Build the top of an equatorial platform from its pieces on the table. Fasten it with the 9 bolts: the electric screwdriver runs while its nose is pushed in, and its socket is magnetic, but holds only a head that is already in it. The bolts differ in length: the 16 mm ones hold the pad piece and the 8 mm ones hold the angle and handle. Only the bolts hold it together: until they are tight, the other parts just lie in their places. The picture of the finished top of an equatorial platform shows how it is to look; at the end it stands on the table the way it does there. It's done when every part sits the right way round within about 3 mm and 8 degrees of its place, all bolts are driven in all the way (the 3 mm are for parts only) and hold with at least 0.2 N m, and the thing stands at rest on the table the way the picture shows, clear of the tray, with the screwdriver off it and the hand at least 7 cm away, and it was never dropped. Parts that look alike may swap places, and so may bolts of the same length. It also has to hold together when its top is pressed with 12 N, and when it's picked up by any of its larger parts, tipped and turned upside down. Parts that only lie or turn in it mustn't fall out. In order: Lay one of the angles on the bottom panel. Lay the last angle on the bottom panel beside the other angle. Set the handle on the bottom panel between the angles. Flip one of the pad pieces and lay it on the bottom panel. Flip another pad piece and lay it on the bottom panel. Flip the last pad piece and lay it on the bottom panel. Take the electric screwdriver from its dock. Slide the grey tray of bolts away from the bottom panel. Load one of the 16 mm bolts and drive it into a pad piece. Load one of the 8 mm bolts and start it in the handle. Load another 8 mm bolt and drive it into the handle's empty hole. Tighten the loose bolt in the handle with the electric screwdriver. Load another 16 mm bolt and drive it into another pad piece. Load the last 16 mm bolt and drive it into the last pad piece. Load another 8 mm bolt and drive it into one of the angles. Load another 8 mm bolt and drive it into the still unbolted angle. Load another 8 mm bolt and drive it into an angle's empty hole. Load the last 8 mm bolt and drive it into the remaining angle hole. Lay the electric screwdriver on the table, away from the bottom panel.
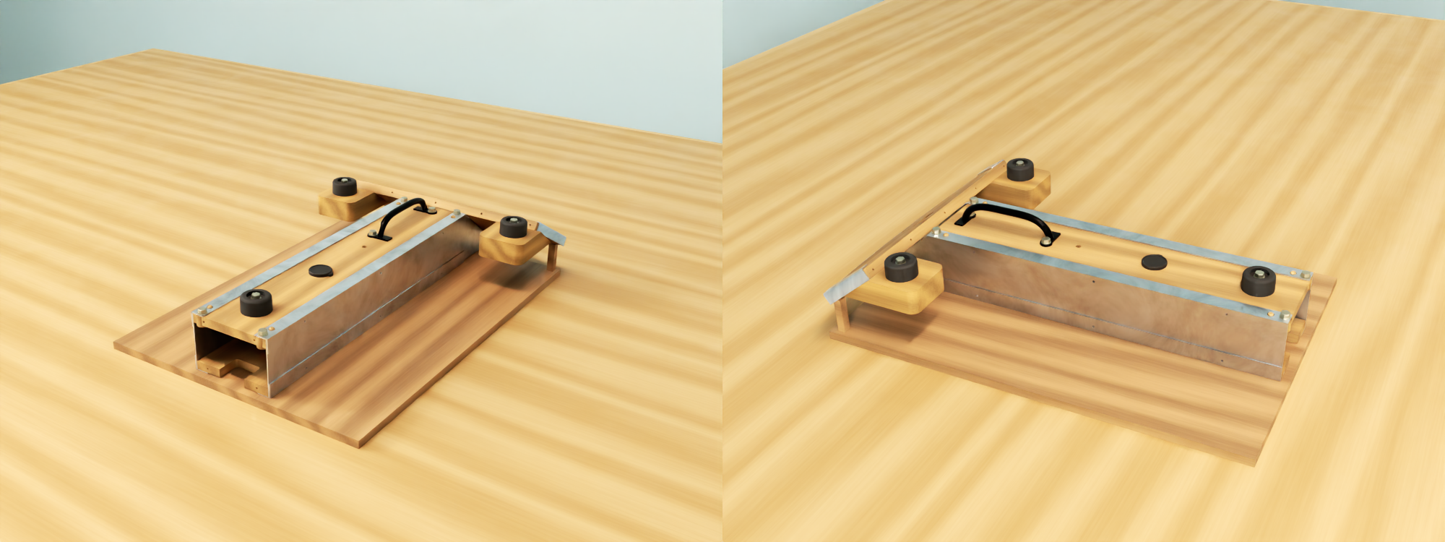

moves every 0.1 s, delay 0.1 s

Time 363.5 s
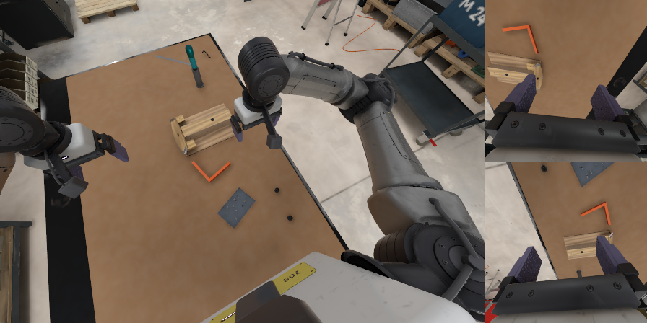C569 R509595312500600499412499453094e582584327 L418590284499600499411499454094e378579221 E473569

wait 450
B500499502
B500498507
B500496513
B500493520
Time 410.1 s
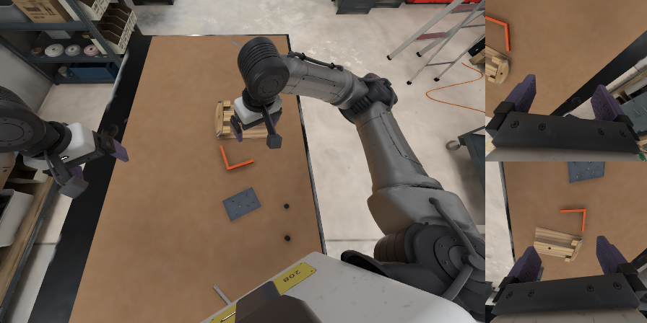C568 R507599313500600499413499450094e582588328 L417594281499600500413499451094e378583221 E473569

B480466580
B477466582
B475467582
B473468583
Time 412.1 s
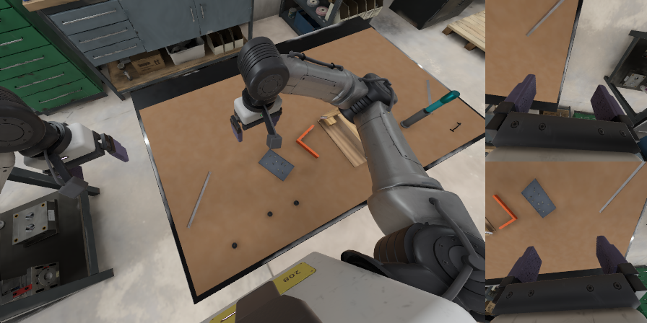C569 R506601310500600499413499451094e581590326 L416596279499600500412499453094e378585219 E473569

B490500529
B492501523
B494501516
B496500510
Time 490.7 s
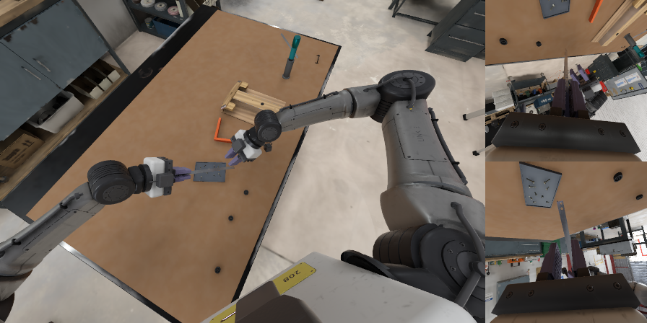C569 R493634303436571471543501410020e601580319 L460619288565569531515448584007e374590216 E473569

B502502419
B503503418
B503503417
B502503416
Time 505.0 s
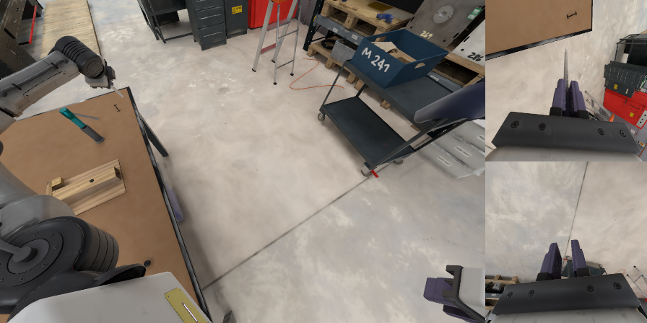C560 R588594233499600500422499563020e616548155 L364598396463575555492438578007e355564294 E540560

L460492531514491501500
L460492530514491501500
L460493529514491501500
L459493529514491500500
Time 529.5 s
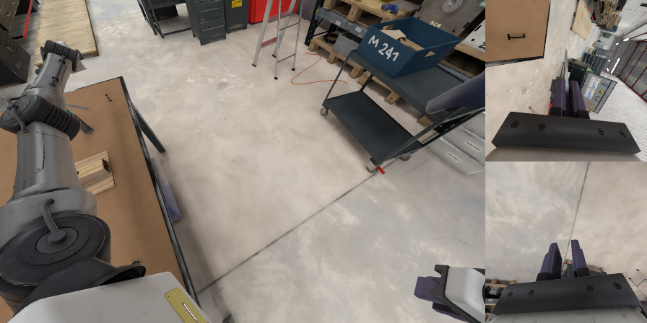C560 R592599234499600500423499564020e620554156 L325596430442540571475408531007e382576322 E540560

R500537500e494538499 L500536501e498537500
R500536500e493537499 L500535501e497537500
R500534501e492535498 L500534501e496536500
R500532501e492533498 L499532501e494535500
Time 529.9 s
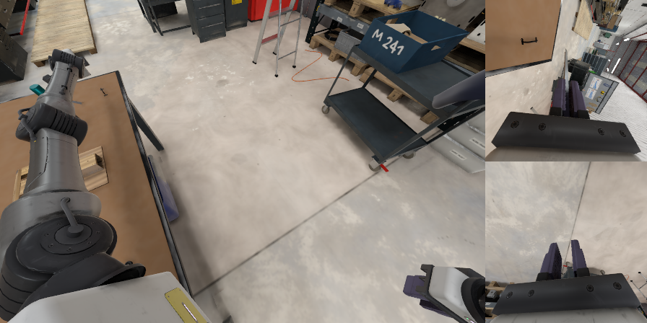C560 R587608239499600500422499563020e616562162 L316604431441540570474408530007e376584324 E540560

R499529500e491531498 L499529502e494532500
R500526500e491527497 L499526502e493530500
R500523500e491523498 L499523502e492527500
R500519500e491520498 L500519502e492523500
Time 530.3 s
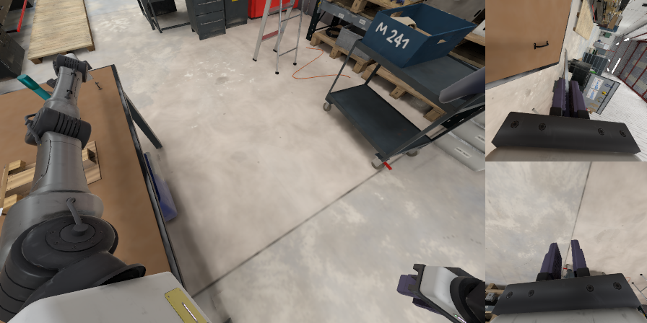C560 R588610236499600500423499564020e617564158 L321606431442540572475408531007e379585324 E540560

R500514501e491515498 L499514502e492519500
R500510501e491510498 L499509502e493514500
Re491506498 L499504502e493508500
Re492503498 Le495504500
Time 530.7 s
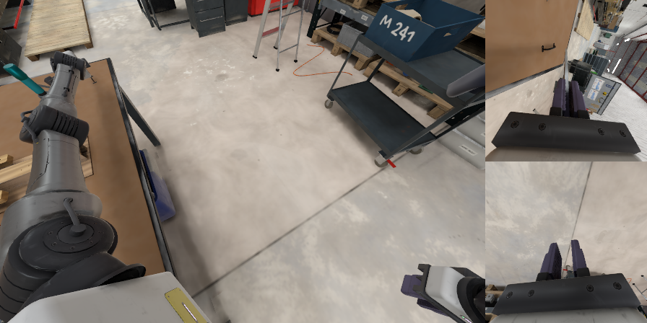C560 R588605234499600500423499564020e616559156 L321602430442540571475408531007e378581322 E540560

Re493501499 Le496501500
Re494501499
Le498499500
L500500500500500500500
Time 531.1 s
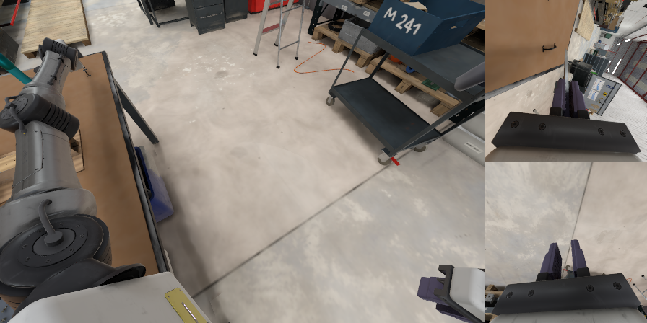C560 R587597230499600500422499563020e615552152 L318593423441540570474408531007e376575316 E540560

hold
R500503500
hold
hold
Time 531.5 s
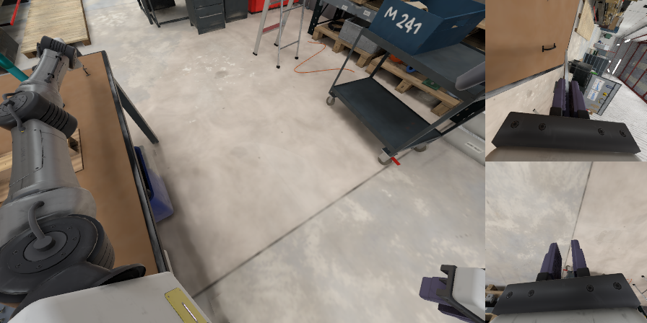C560 R587596230499600500422499563020e615550153 L318592423441540570474408530007e376573316 E540560

hold
hold
hold
R500500500
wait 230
L500502500
L499506500
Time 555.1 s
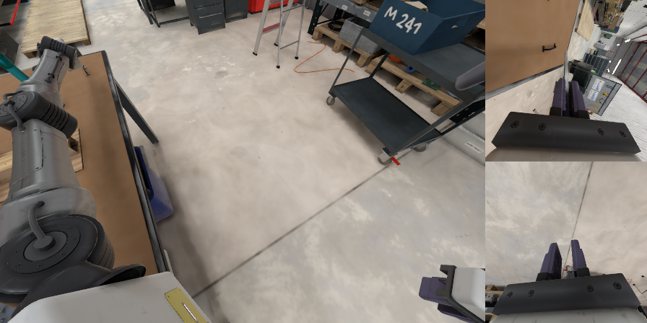C560 R587596230499600500422499563020e615550153 L318592423441540570474409531007e376573316 E540560

L498510499501501501500
L497514499502502501500
L496516499502502501500
L497516500
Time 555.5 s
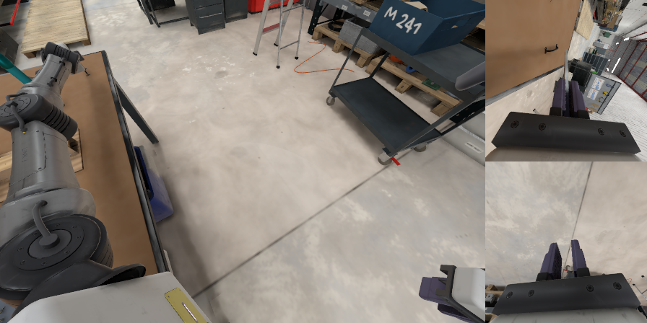C560 R587596230499600500422499563020e615550153 L317597423442539572475408530007e375574315 E540560

L497515500501501500500
L499513500
L499512499
L500510499
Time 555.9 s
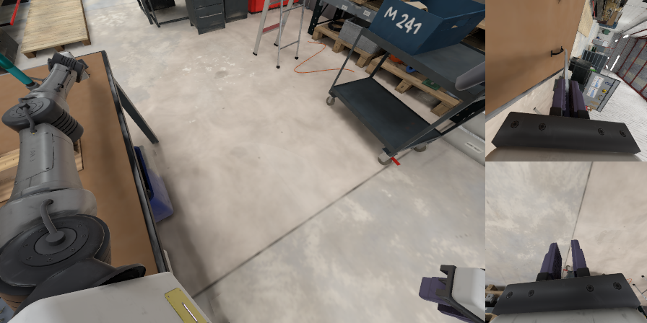C560 R587596230499600500422499563020e615550153 L316603423443537573476407528007e376577316 E540560

L501506500499500500500
L501501500498500499500
L502498499497500497500
L502496498496500496500
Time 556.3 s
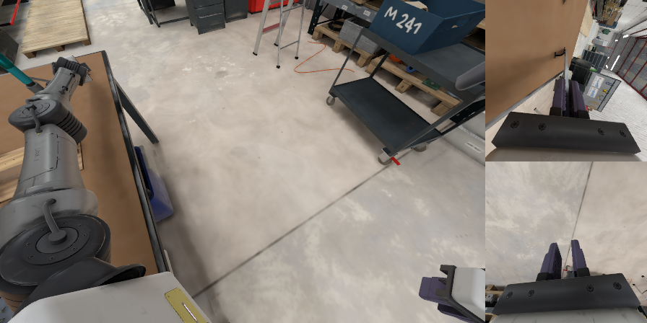C560 R587596230499600500422499563020e615550153 L316606423443537573476407529007e377578317 E540560

L503494497495500496500
L504491496493500495500
L504489495492500494500
L504488494492500494500
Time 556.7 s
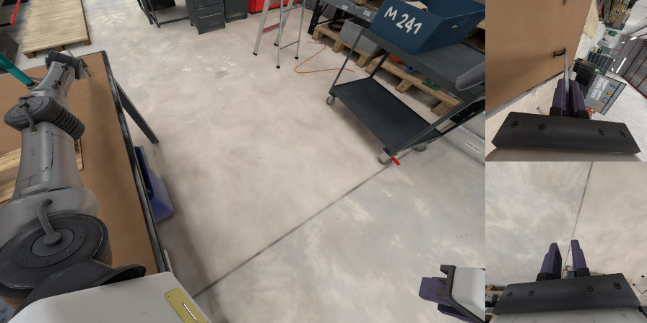C560 R587596230499600500422499563020e616550153 L316602422445544571472410534007e377576317 E540560

L505486492492500493500
L506484490491501492500
L506484488490502492500
L507484487490502493500
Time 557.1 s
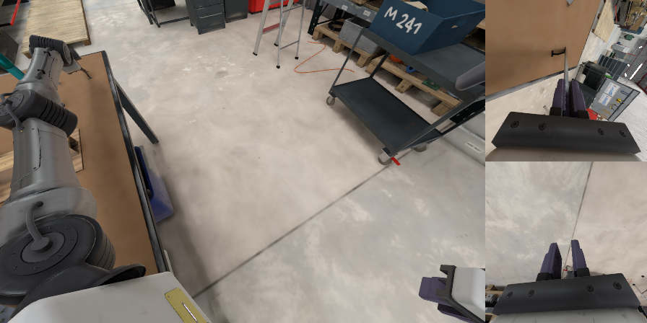C560 R587596230499600500422499563020e615550152 L318596419450557565464418544007e376571316 E540560

L507487486492502494500
L507492486494502495500
L507496485
L509499484498501499500
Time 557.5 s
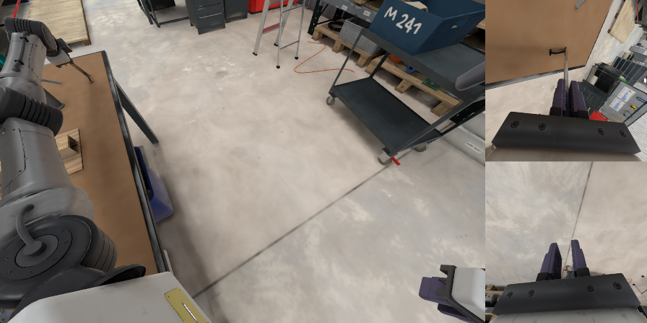C560 R587596230499600500422499563020e615550152 L321590414458569559458427554007e371568312 E540560

L510500483499502499500
L510501485
L508501488499502499500
L507501489
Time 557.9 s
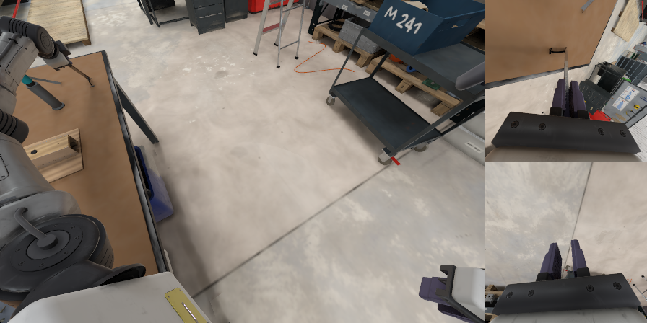C560 R587596230499600500422499563020e615550153 L325589407459569559459428556007e361563301 E540560

L506501489499501499500
L505501490
L504502492499501499500
L504502493
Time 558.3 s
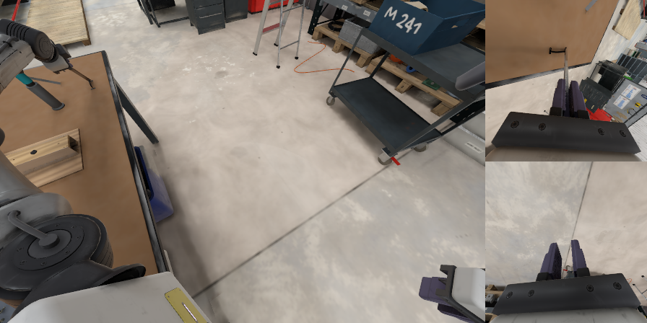C560 R587596230499600500422499563020e615550153 L328589403460569560460428557007e357559295 E540560

L503502494
L503502494
L502502495
L502501496498501499500
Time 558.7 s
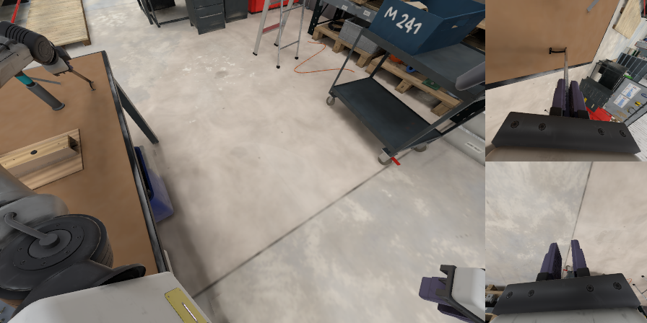C560 R587596230499600500422499563020e615550152 L329589400461569561460428557007e355557292 E540560

L501500497
L500498499
L499493502
L499486503
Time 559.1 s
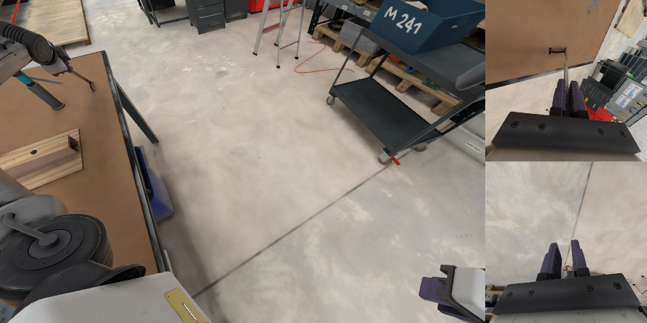C560 R587596230499600500422499563020e615550153 L329589399462570560460429558007e355557291 E540560

L499480503
L499478502e502503503
L499480501
L499485501
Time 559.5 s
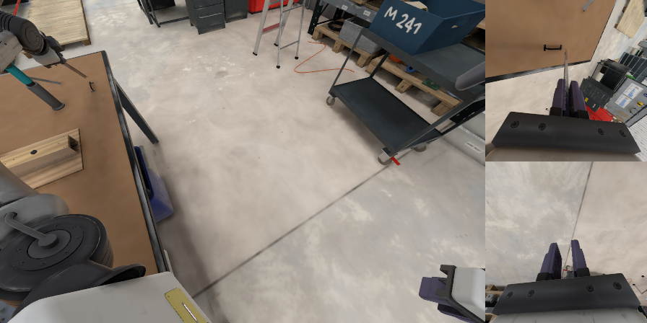C560 R587596230499600500422499563020e615550153 L329582400462571560460429558007e356558293 E540560

L499492501
L499496500
hold
L500500500
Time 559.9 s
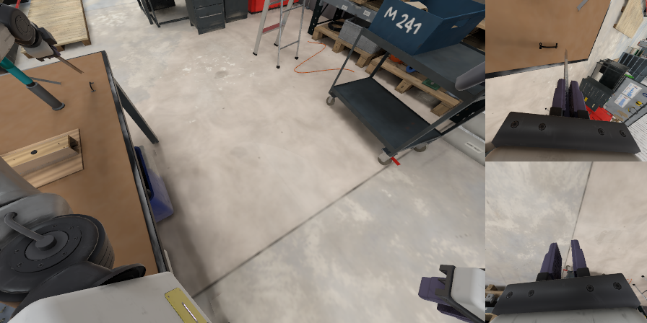C560 R587596230499600500422499563020e615550153 L328577401462571560460429558007e357558294 E540560

L500500500501500500500
L500500500
L500500500
hold
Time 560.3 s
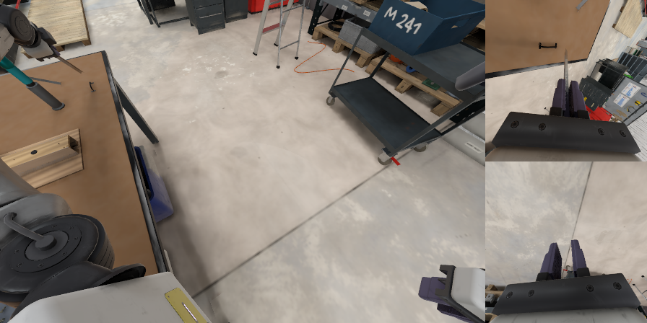C560 R587596230499600500422499563020e615550153 L328577401462570560460429558007e356558294 E540560

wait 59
R500499500
R500498500
R500495500 Le500496500
R500493500e500492500 Le499492499
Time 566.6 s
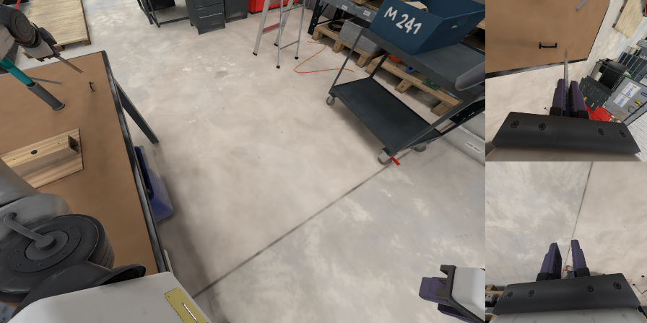C560 R587596230499600500422499563020e615550153 L328577401462570560460429558007e356558294 E540560

R500491500 L500501500e499490499
R500489500e500487500 Le499488499
R500487500 Le499488499
R500484501e500483501 Le499484498
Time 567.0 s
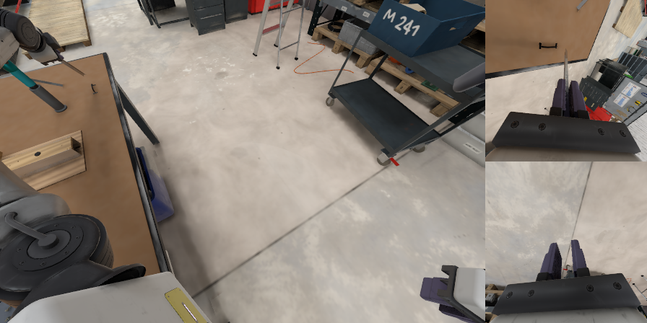C559 R587593234499600500422499563020e615547156 L329578406462570560461429558007e356555298 E540560

R500484500e501483501 Le499484499
R500482500e501481500 Le499482499
R500481500e500481500 Le500482500
R500480500e500480500 Le500481500
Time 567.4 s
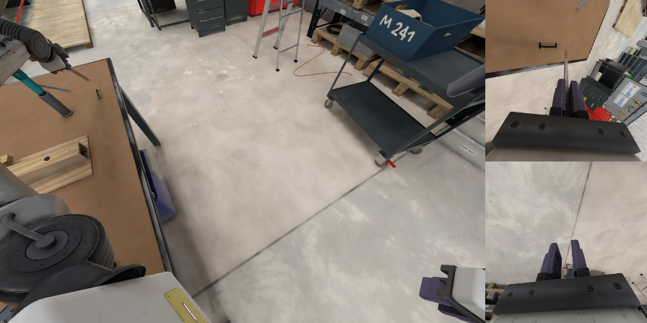C560 R588594234499600500423499564020e615548156 L331587407462570561461429558007e357556299 E540560

R500479500e500479500 Le500481501
R500478500e500477500 Le500480501
R500478500e500478500 Le501480502
R500478500e500478500 Le501480503
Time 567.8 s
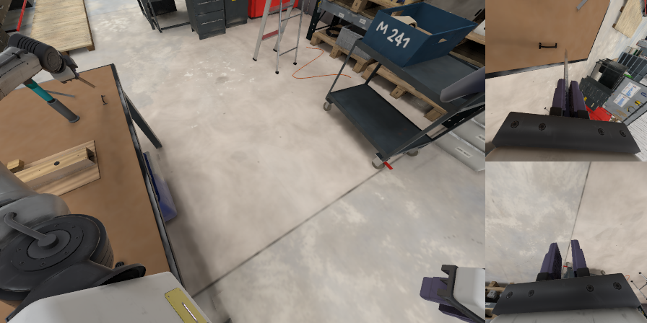C560 R588594236499600500423499564020e615548158 L331596409463570561461429558007e357557301 E540560

R500479500e500479500 Le501481503
R500479500e501479500 Le502482503
R500480500e500480500 Le502483504
R500481500e500480500 Le502484504
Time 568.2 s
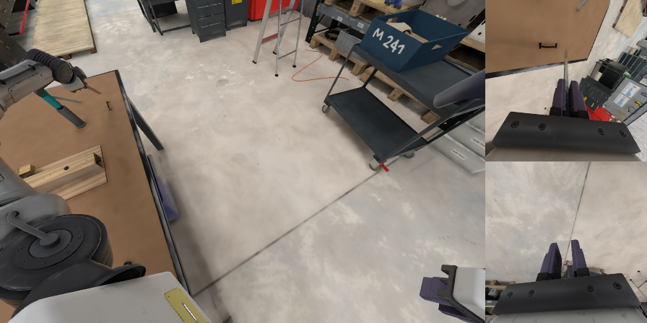C560 R586595239499600500422499563020e615549161 L327608409462570560460429557007e355560302 E540560

R500482500e500482500 Le502486504
R500483500e500483500 L500499500e502487504
R500486500 Le502489503
R500487500e500487500 Le502490503
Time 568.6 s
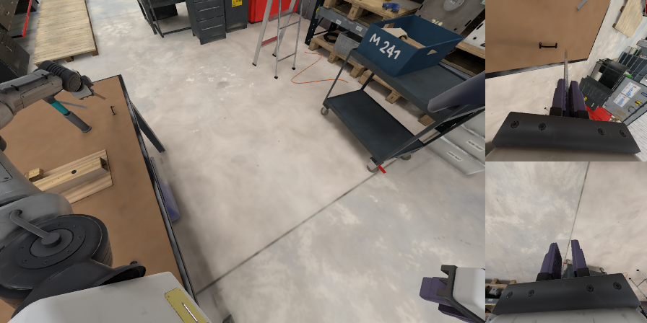C560 R588595236499600500423499563020e615548158 L330615408462570561461429558007e358561303 E540560

R500489500 L500499500
R500491500e500491500 Le501493502
R500494500
R500496500
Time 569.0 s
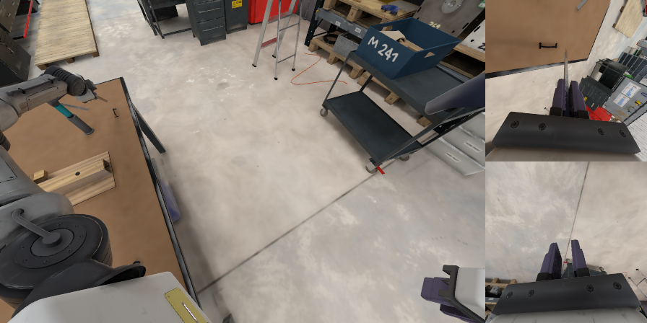C561 R585593232499600500422499563020e613547155 L326618403462570560460429558007e356561299 E540560

R500499500
hold
hold
hold
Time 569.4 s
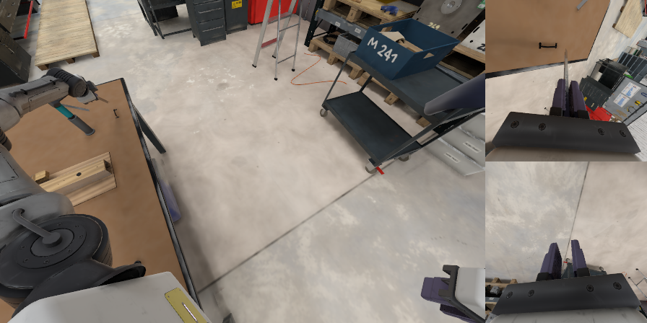C561 R585594232499600500422499563020e613548155 L326619403462570560460429558007e356561299 E540560

hold
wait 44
L500504500
L499509499501501501500
L498515499502502502500
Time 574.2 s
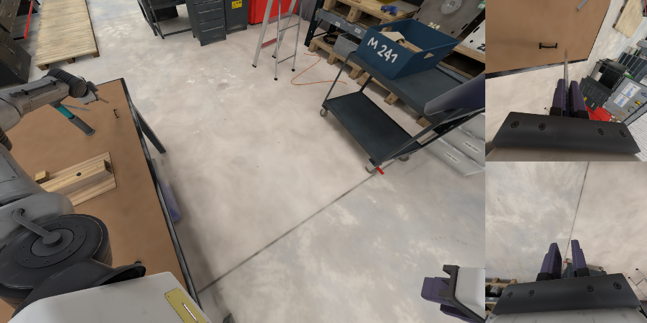C561 R585593232499600500422499563020e613548155 L326620403462570560460428558007e356562299 E540560

L498520499502502502500
L499520500
L500516500
L500512500
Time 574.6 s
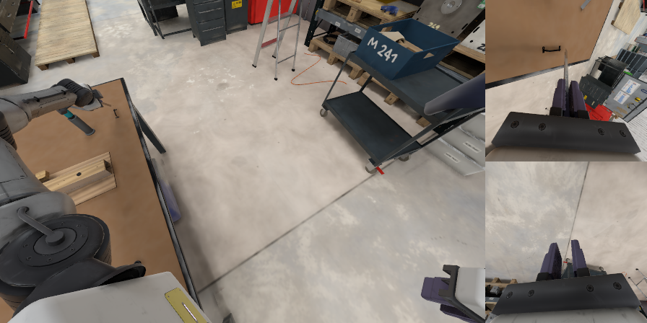C561 R585593232499600500422499563020e613548155 L326628403462568563463426557007e357563301 E540560

L499510499
L500508496
L503505494
L505503491500501500500
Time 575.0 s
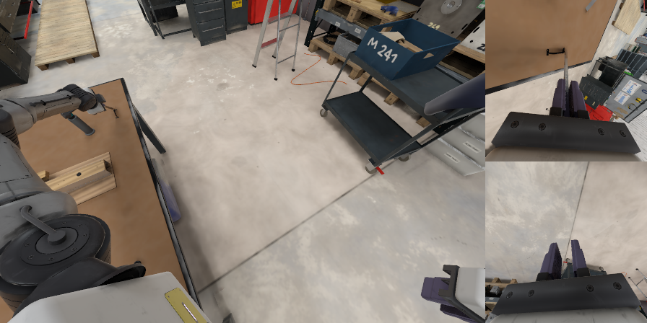C561 R585593232499600500422499563020e613548155 L326632402462568563463426557007e358564302 E540560

L507502487
L510500482500501499500
L513499477499502499500
L514499473
